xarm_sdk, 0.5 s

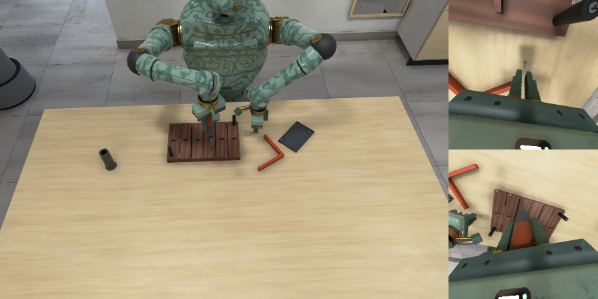R 563 -69 221, 0 -1 -100, 50 -87 1, 34. L 440 125 33, 0 0 -100, -100 9 0, 8. Base. Camera 1361 -21 1190, -58 0 -82, 2 100 -1
right.set_servo_cartesian([562.9, -68.8, 221.2, 179.5, 0.0, 30.1])
right.set_gripper_position(263)
left.set_servo_cartesian([440.0, 124.9, 33.0, 179.8, 0.0, -95.2])
left.set_gripper_position(62)
base.move(0.0, 0.0, 0.0)

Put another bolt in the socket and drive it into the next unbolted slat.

right.set_servo_cartesian([491.5, -64.5, 287.3, 179.6, 0.0, 30.0])
right.set_gripper_position(0)
left.set_servo_cartesian([440.4, 118.4, 35.1, 179.9, 0.1, -96.2])
left.set_gripper_position(70)
base.move(-0.1, 0.0, 0.0)
